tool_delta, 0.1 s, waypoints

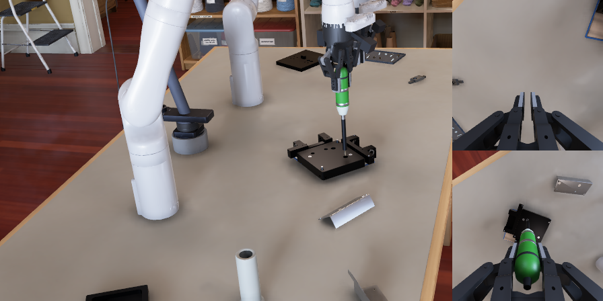R 203 613 1552, 0 100 0, -72 0 -70, 31. L 301 680 1897, 0 100 0, -83 0 -55, 10. Camera 851, -5 44 90, 99 12 0

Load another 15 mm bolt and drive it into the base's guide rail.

R501499506499500499469 L500500500499500501500
